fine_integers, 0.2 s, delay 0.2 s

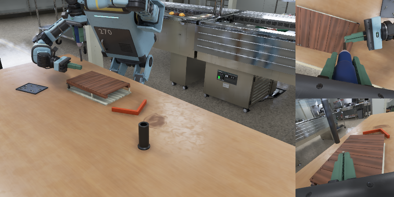R 477 5 120, -25 96 -15, 97 25 0, 1. L 469 17 276, 0 0 -100, -21 -98 0, 34. Base. Camera 1590 935 619, -81 -38 -44, -42 91 0
47734,518,12043,-11161,-14413,-9530,143,46941,1728,27596,31223,-3386,-41,3402,0,0,0

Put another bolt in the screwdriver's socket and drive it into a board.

47699,487,12054,-11161,-14414,-9531,269,46928,1727,27683,31222,-3385,-38,2013,7,16,0
